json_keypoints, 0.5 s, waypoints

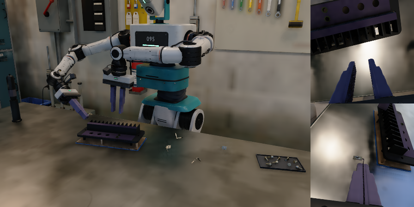R 450 -177 51, -5 77 -64, 93 27 24, 0. L 418 6 112, 0 -11 -99, 27 -96 11, 28. Base. Camera 1260 807 495, -78 -55 -29, -57 82 0
{"right": {"points": [456.3, -269.1, 127.8, 440.7, -179.6, 48.8, 459.4, -174.3, 53.6]}, "left": {"points": [417.7, 19.6, 231.3, 424.4, -16.5, 114.6, 411.5, 29.1, 109.5]}, "base": [0.0, 0.0, 0.000]}

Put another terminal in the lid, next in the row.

{"right": {"points": [447.0, -202.7, 111.8, 430.9, -97.8, 54.8, 450.4, -94.3, 59.5]}, "left": {"points": [406.4, -32.2, 225.0, 407.8, -88.9, 116.6, 402.7, -43.5, 103.2]}, "base": [-0.2, 0.0, 0.000]}
